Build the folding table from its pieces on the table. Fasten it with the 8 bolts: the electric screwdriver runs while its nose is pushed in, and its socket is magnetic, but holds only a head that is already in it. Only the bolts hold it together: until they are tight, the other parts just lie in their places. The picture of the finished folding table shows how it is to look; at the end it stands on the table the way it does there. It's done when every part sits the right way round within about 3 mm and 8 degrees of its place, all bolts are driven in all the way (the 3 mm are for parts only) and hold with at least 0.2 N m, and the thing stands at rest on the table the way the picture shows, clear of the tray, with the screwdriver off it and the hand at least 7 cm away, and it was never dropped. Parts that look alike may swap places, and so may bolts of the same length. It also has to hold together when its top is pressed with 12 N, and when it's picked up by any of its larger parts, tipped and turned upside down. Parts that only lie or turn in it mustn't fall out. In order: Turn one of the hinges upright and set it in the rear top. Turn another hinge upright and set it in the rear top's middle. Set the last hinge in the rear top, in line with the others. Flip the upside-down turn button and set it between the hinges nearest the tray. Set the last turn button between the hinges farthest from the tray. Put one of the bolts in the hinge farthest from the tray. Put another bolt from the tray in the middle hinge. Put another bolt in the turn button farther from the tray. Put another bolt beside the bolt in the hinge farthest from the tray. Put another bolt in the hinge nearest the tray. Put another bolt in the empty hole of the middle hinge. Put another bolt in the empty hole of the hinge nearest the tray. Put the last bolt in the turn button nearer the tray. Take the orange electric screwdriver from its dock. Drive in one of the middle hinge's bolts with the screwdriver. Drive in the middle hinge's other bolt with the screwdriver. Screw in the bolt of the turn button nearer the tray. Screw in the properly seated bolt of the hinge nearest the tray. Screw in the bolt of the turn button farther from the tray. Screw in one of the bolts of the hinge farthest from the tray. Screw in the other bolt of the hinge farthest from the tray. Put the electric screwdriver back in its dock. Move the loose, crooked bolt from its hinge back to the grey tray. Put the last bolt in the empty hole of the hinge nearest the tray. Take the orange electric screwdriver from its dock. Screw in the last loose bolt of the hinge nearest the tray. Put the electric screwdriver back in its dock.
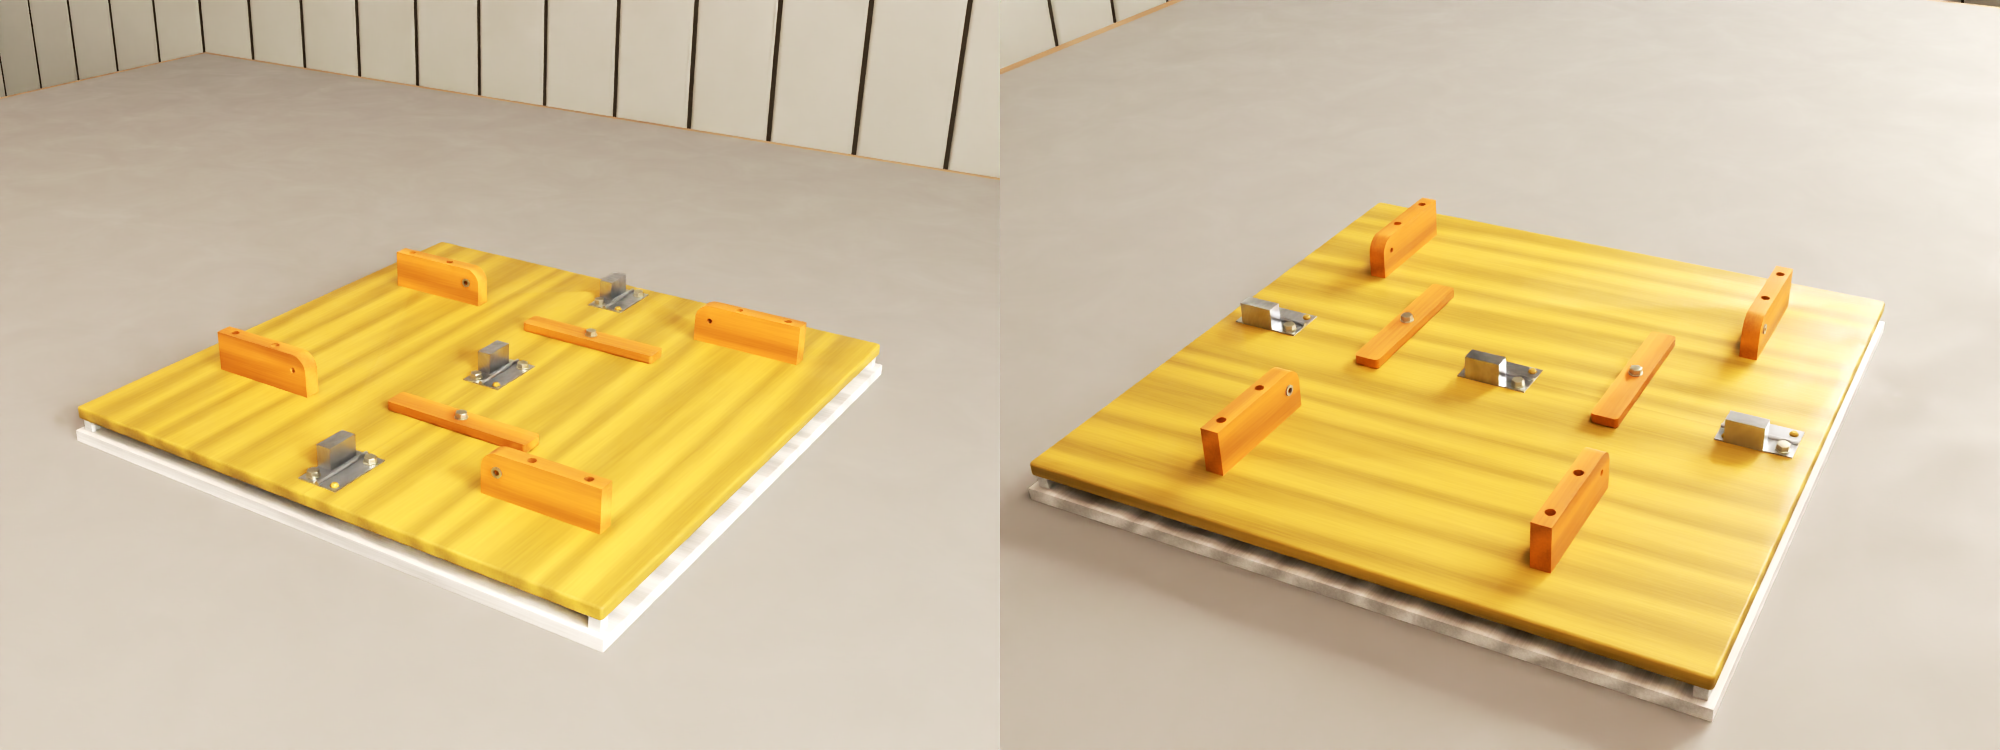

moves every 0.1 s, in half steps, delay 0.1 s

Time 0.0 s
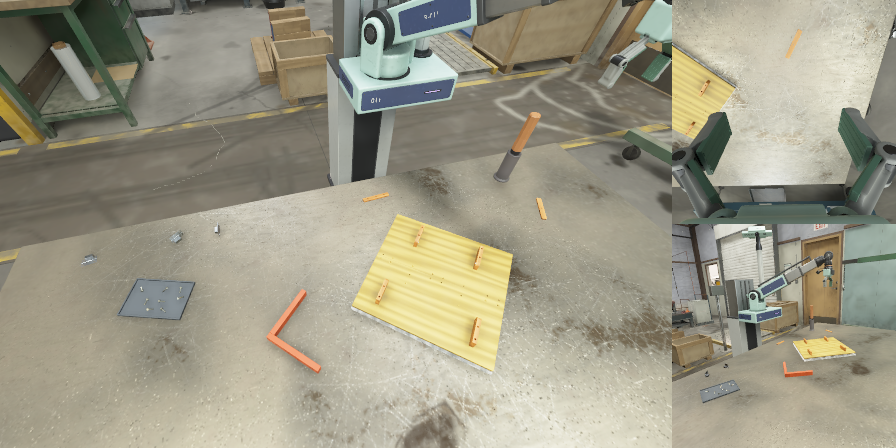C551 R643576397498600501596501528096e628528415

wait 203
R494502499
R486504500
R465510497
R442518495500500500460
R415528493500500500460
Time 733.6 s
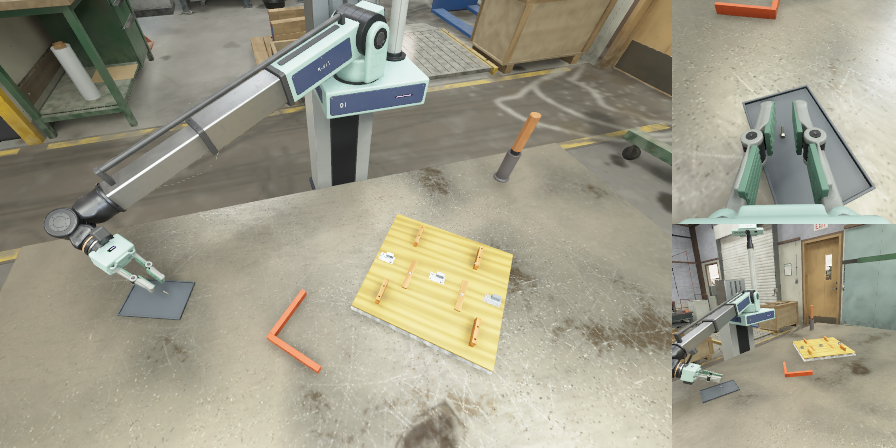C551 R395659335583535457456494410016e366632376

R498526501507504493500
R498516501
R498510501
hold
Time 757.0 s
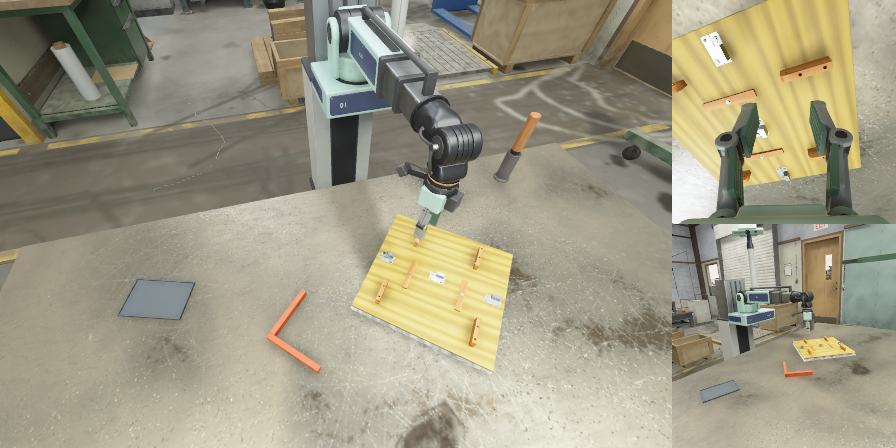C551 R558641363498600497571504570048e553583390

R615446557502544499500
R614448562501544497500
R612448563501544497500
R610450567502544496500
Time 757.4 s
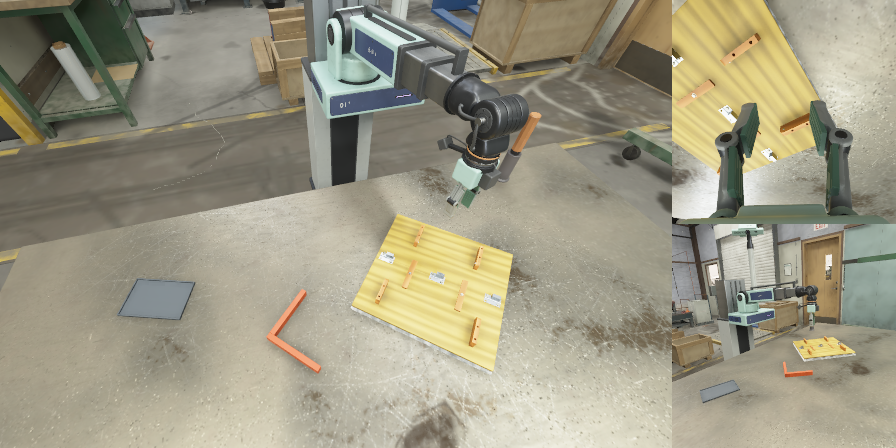C551 R576633372497600497586504551048e568576398

R607448569502546496500
R604450573502546496500
R600450578502546499500
R600452581502544499500
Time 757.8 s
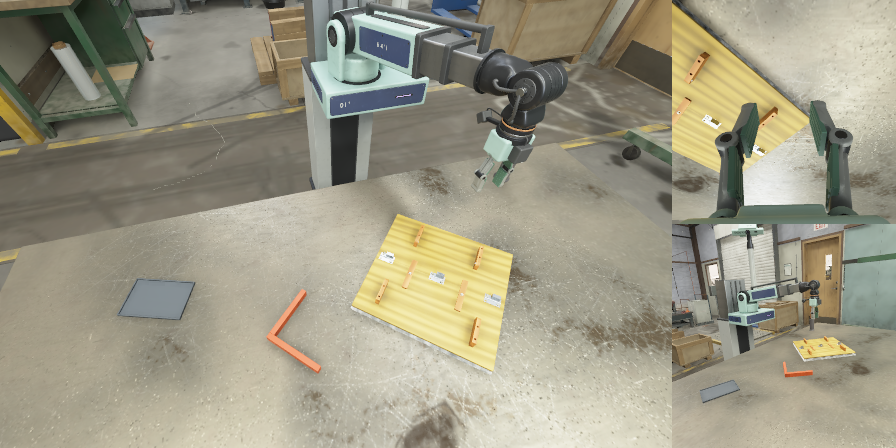C551 R593624383498600498596502528048e582569407

R598452585502544499500
R597452587502544499500
R594452590502546499500
R591454593503546498500
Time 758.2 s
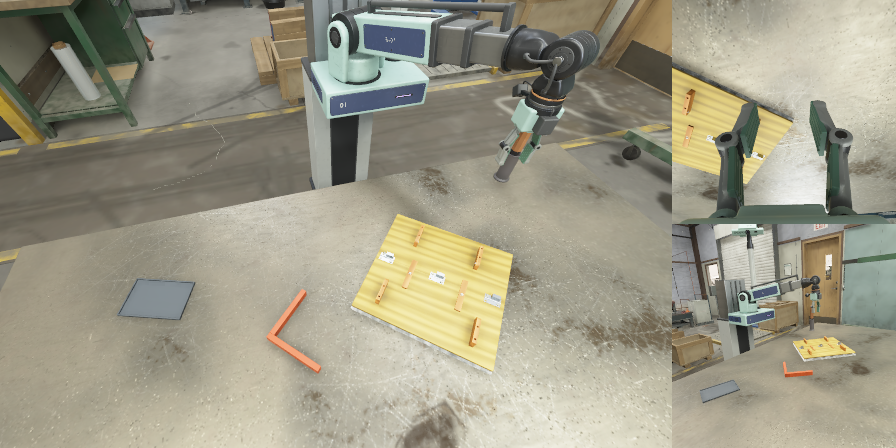C551 R609616397498600499600502503048e595562419

R586458597503544498500
R582460602503544498500
R577462608502542499500
R567468607502540499500
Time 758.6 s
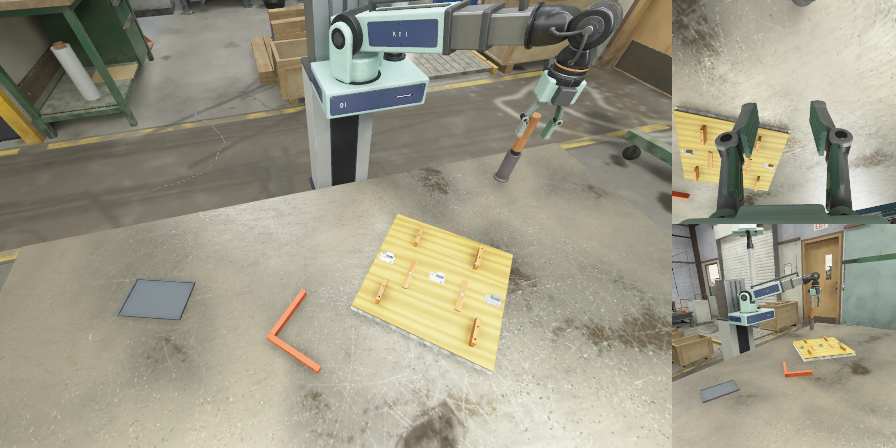C551 R623609413498600500598502479048e606557431

R555474603502536499500
R539484587502530499500
R527492568502522499500
R515498545502514499500
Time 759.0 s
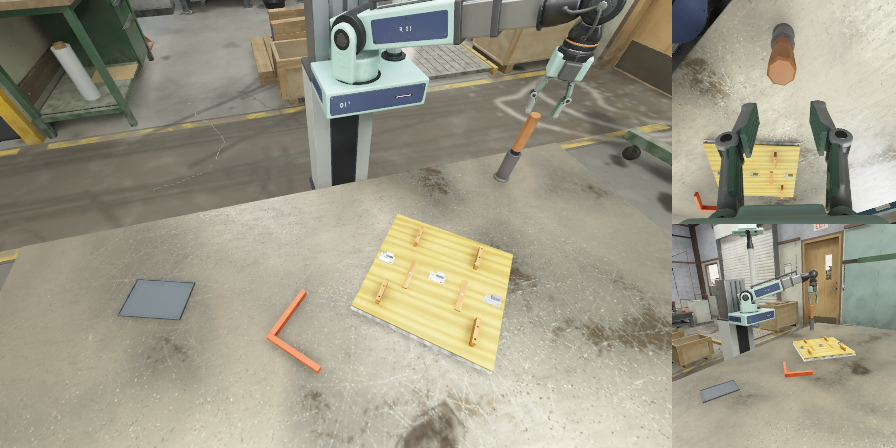C551 R631605429499600500592501460048e612554444

R508502523
R502504511
hold
hold
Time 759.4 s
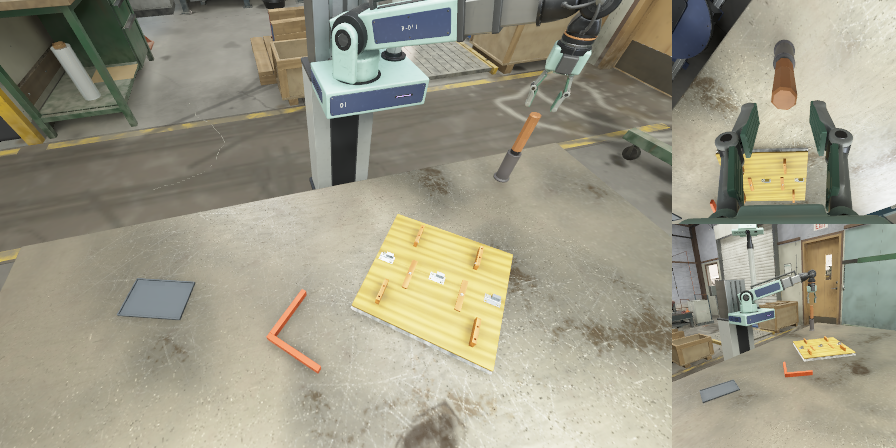C551 R632606433499600501590501456048e612554446

R500500500
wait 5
R500502500500502500500
R500504500500506500500
R500510500500510500500
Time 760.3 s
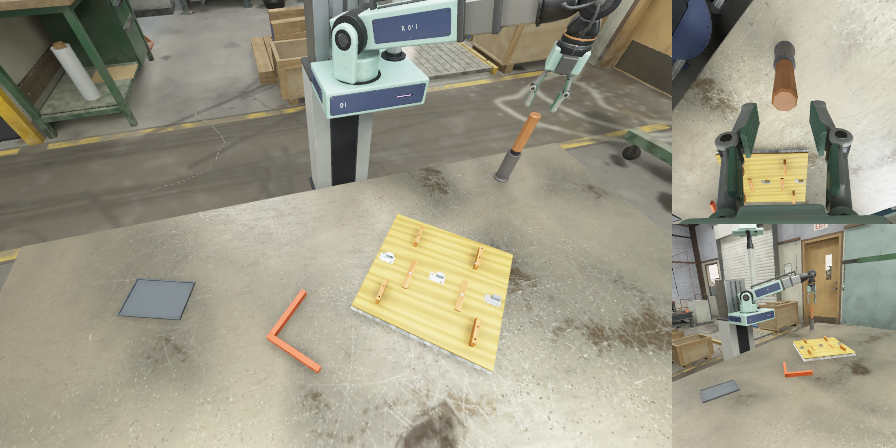C551 R632606433499600501590501456048e612555446

R500520500500516500500
R500534500500518500500
R502548499500518500500
R502560499500514500494
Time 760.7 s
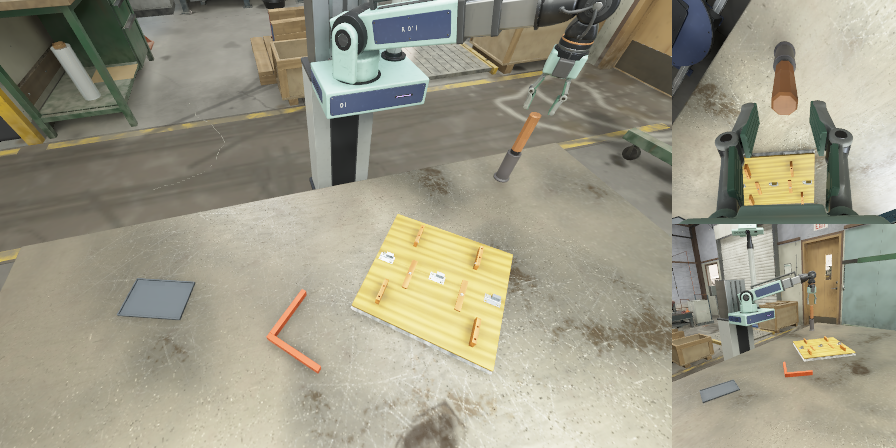C551 R632609433499600501586501449048e612558446

R500568500500510500500
R500570500
R500568500500502500504
R500560500
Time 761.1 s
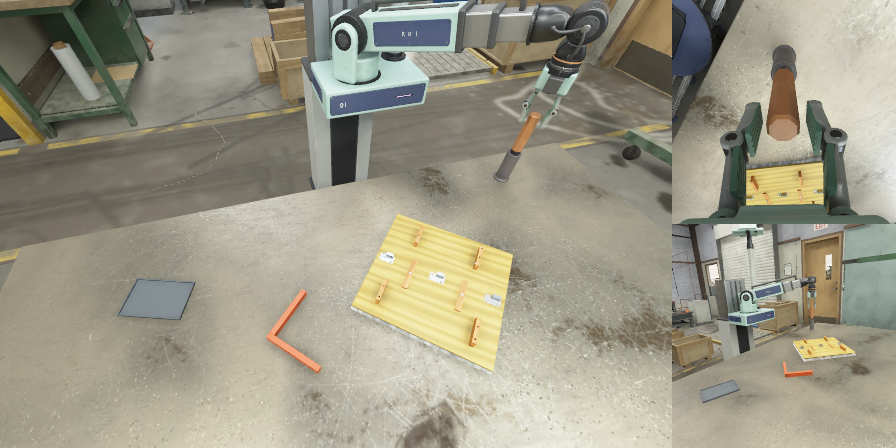C551 R633620433499600501583502444042e612568446

R500548500
R498534501
R500522500
R500512500
